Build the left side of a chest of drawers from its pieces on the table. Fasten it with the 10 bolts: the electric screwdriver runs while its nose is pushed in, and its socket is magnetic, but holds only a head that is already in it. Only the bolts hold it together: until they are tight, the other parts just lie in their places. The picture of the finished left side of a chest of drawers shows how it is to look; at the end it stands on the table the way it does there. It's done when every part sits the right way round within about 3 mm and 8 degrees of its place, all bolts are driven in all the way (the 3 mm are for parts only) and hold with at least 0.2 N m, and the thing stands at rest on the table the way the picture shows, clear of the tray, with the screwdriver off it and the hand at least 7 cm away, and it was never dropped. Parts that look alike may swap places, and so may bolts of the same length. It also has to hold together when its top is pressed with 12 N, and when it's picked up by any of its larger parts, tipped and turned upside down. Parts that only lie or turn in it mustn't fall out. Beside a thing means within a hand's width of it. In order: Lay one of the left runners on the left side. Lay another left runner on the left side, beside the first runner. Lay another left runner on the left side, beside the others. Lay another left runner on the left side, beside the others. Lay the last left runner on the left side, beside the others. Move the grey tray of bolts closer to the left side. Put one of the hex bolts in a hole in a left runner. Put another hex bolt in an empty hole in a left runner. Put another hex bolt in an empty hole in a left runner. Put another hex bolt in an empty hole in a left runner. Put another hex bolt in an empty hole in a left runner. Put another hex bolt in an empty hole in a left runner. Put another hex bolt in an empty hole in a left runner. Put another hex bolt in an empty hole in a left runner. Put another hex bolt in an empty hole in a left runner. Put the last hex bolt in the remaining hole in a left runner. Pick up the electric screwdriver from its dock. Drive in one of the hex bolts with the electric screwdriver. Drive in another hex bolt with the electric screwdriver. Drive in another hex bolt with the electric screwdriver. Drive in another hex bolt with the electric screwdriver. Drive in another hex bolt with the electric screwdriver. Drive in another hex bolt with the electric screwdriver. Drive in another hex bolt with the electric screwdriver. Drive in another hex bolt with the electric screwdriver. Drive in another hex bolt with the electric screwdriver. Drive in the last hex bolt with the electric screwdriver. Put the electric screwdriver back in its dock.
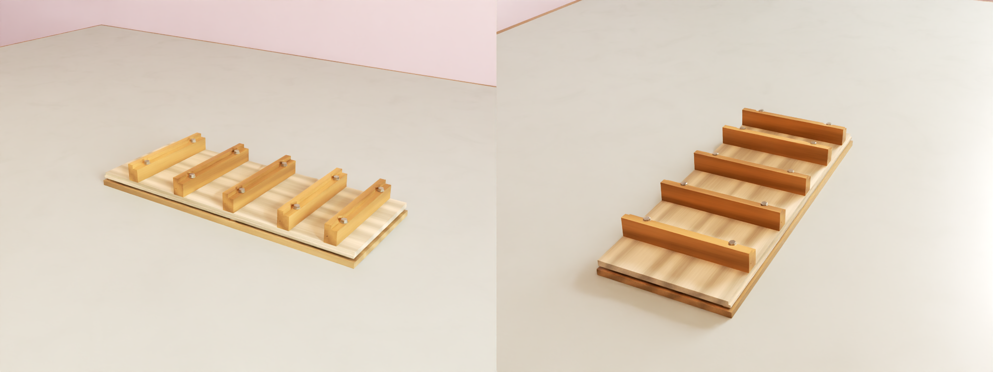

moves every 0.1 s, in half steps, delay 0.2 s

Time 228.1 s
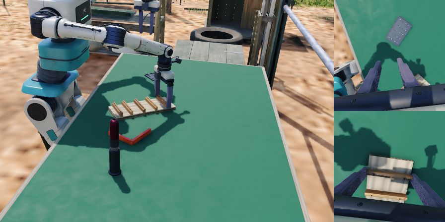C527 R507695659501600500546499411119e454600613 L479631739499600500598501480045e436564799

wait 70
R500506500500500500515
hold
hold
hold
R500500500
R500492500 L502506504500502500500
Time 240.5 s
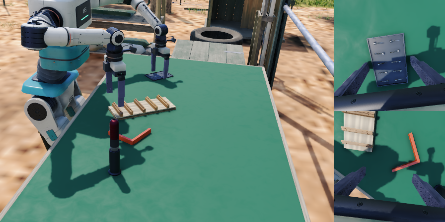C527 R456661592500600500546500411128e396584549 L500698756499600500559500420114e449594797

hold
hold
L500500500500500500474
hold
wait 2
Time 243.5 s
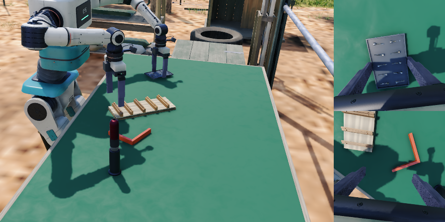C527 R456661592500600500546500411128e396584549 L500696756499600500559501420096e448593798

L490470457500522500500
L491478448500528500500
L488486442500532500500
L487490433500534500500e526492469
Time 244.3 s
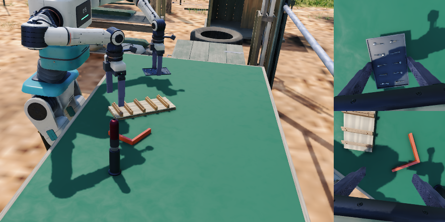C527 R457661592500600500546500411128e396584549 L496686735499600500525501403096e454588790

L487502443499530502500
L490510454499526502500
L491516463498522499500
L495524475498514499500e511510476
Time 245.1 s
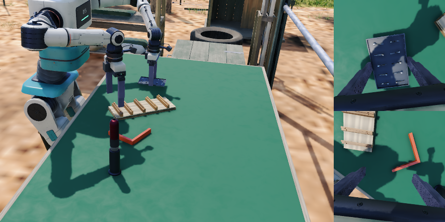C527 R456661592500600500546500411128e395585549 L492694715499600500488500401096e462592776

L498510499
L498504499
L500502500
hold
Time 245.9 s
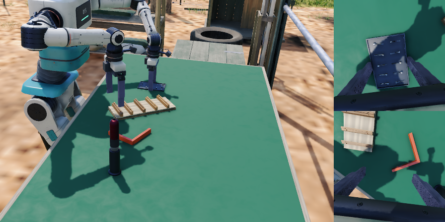C527 R456661592500600500546500411128e395585549 L491700715499600501489500401096e463595775

hold
hold
hold
hold
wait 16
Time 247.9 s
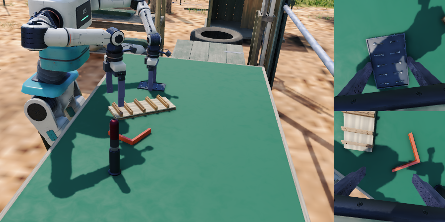C527 R456661592500600500546500411128e396585549 L491700716499600501488501401096e463595775

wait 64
L501502498500500500520
hold
hold
hold
hold
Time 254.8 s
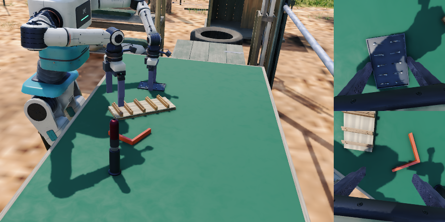C527 R456661592500600500546500411128e396585549 L491700715499600501488500401100e463595775

L497500501
L497498501
L500490500
L500476500
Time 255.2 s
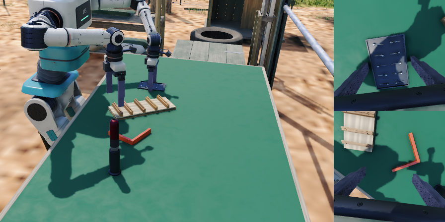C527 R456661592500600500546500411128e396585549 L491700715499600501488500401116e463595775

L500456500501496498500e496470507
Re500494500 L501444498501492496491
L504448498498482492500
L509460497499472487482
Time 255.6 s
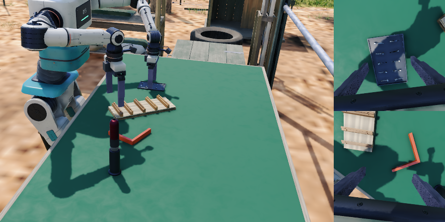C527 R456661592500600500546500411128e395585549 L491694715500600501489501401116e462592776

L509476497501468484500
L511486495502468482474
L511494498501468484500
L510498499503468485492
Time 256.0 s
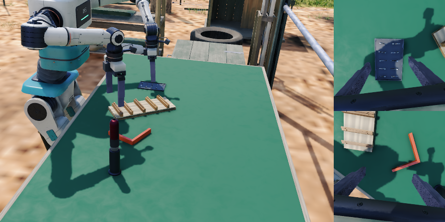C527 R456661592500600500546500411128e396584549 L493685715509600502508501400098e461586777

L508500498506468484500
L509498497507468483491
L508498498507468483500
L507498500507468486491
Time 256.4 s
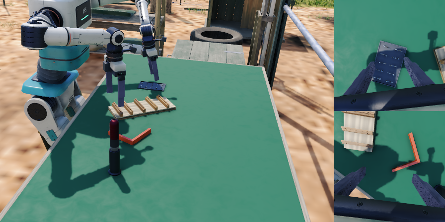C527 R456661592500600500546500411128e396584549 L495684714520598508532501405080e462585774

L506498502507468486500
L507498500510468485491
L506498502512466486500
L506496502512466486491
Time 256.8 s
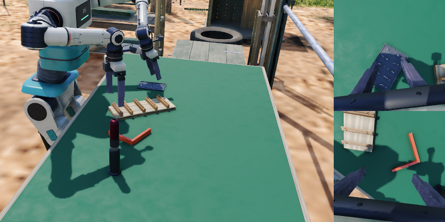C527 R456661592500600500546500411128e396584549 L497684714529594519555500416062e465585767

L504496501511468488500e510504446
L504498501512468489491
L503496502514468490500
L502498501514468490492
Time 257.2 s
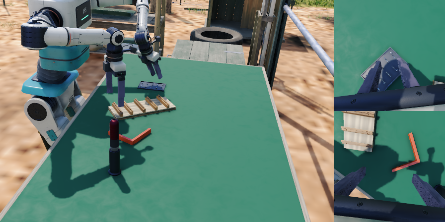C527 R456661592500600500546500411128e396584549 L498683715531588535574500433044e468586755

L503500502516468491500
L501504506516468491491
L500510507514470493500
L500516507513474494500
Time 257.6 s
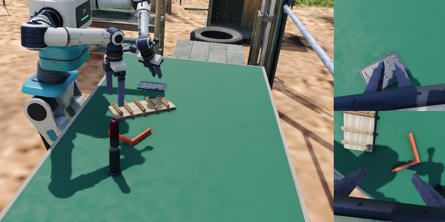C527 R456661592500600500546500411128e396584549 L499683715526581552589501454027e469590744

L499524509512476496500
L501528510511480498500
L501532510508484498500
L499530509507488497500
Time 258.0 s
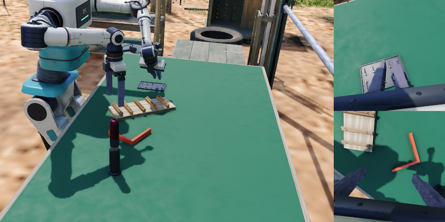C527 R456661592500600500546500411128e396584549 L499686717517574565597501474018e469598734

L500520507504494498500
L501512506501498498500
hold
hold
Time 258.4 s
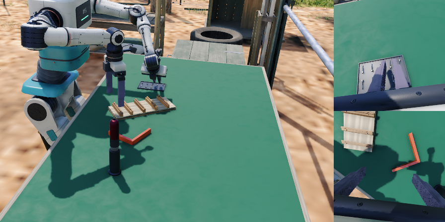C527 R456661592500600500546500411128e396584550 L498692719511570570599501484018e468605730

L500500500500500500500
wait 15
L500500500500500500493
L502504501
L502508504500504500500
L501512506500506500500e499498497
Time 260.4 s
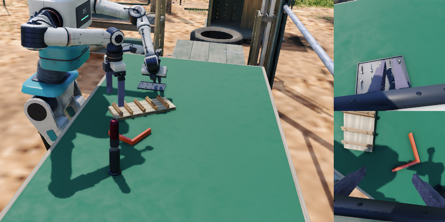C527 R456661592500600500546500411128e396584549 L499693719511570570599500484018e468605730

L501514506500506500500
L501514503500506500500
L500512500
L501506498
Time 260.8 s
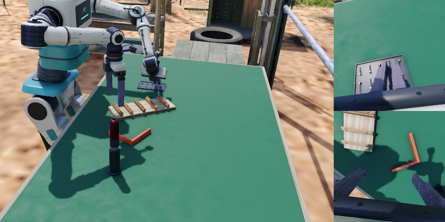C527 R456661592500600500546500411128e396583550 L499696721514570570598500480011e467605730

hold
L500502500
L500500500500500500489
hold
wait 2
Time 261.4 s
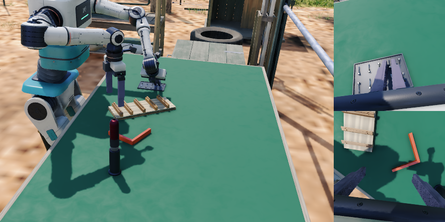C527 R456661592500600500546500411128e396583549 L499697720514570570598500479011e467606730

hold
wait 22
L500494500497502501500
L500486500493504503500
L502470497488506504500
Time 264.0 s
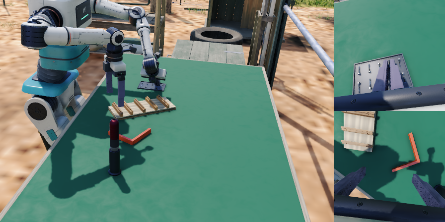C527 R456661592500600500546500411128e396583549 L499697720514570570598500479006e467606730

L499458490482510505500
L491456477477514506500
L483462464472516510500
L475470454472518513500
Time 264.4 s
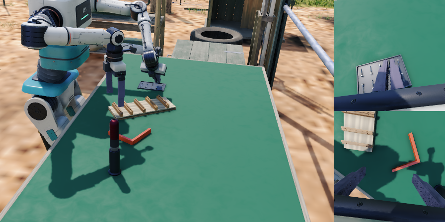C527 R456661592500600500546500411128e396583549 L499691719517576562596500474006e469599737

L469478443472518513500e498474532
L464488432471518514500
L458494426470518516500
L455494424470518516500
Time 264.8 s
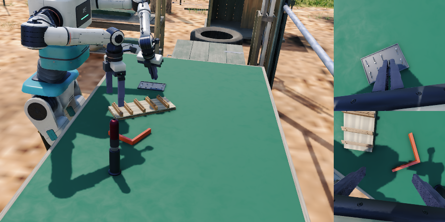C527 R456661592500600500546500411128e396584549 L494684709517589542592500460006e469591746

L455496424472518517500e500502507
L454496421473520518500
L451496419473520518500
R500500500 L450496423473518518500
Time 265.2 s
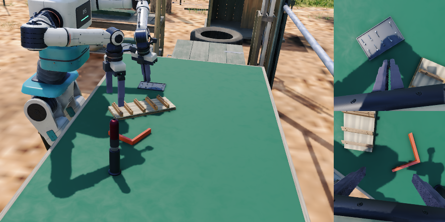C527 R456661592500600500546500411128e395585549 L484683693510598519585501448006e469591749

L450496428474518521500
L451494429476520522500e500524493
Re500498500 L451494426476518522500
L449492425476518522500e499530483
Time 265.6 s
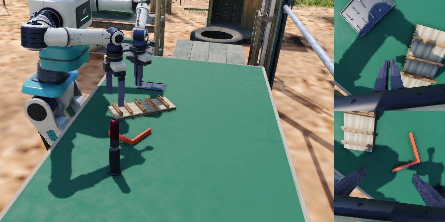C527 R456661592500600500546500411128e396584550 L473682675497600499576501435006e469595748

L448492427476520525500
L451490426478518526500
L450496431481518525500
L456502439482518524500e492538466
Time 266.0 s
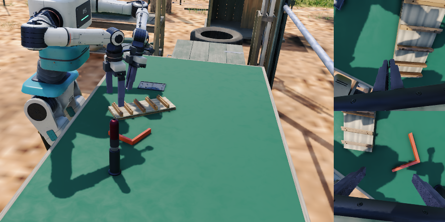C527 R456661592500600500546500411128e396584549 L462680659478596482565501424006e469602744

L463510451483516522500
L471516464484514520500
L480522477488512518500
L489526488491510513500
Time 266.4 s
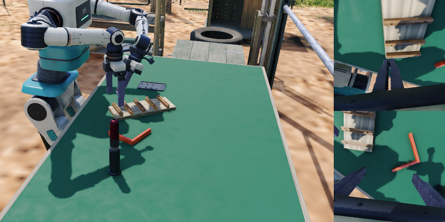C527 R456661592500600500546500411128e396584549 L452680645457587474554502416006e467611736

L494526494493506510500
L499520497496504507500
L500514500498502503500
hold
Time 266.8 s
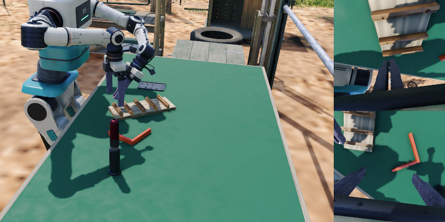C527 R456661592500600500546500411128e396584549 L449686641446579472547501412006e465620732

L500502500
hold
hold
hold
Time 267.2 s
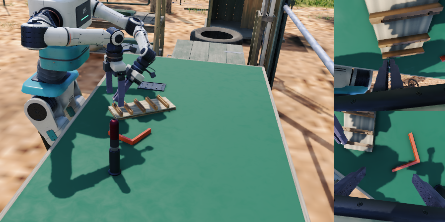C527 R456661592500600500546500411128e396584549 L449687641444578471546500411006e464621731

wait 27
L503502499
L506504499
L504504501
L502504501
L502504501
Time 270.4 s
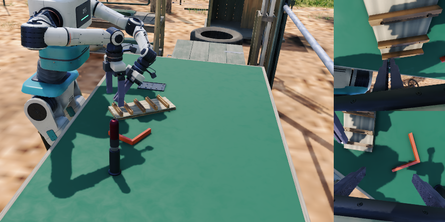C527 R456661592500600500546500411128e396584549 L450688641444578471546501411006e464621731

L500504500
L498504499
hold
L498502499
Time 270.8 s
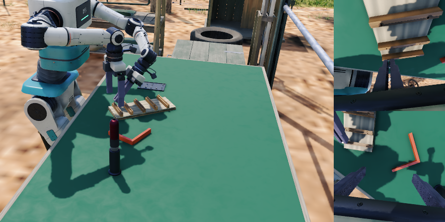C527 R456661592500600500546500411128e396584549 L450689641444578471546501411006e464622731

L498504499
L500504500
L502504501
hold
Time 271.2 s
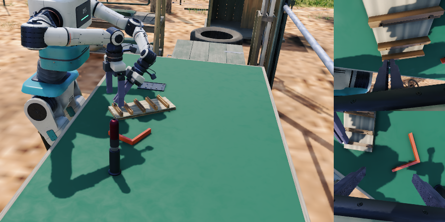C527 R456661592500600500546500411128e396584549 L450689641444578471546501411006e463622731

hold
hold
hold
hold
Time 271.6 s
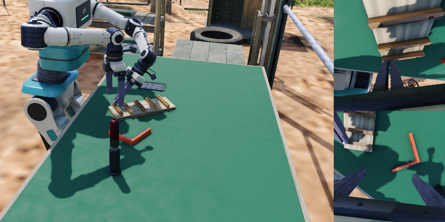C527 R456661592500600500546500411128e396584549 L450690641444578471546501411006e463623731

hold
hold
hold
hold
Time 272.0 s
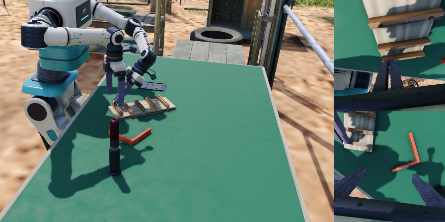C527 R456661592500600500546500411128e396584549 L450690641444578471546501411006e463623731

hold
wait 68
L500502500
L500506500500502500514
L500506500499502502512
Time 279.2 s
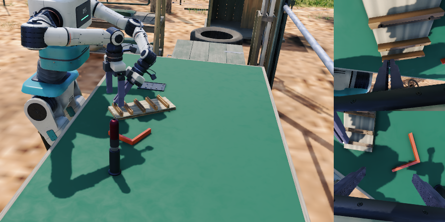C527 R456661592500600500546500411128e396584549 L450690641444578471546501411006e463623731

hold
hold
hold
L499494502
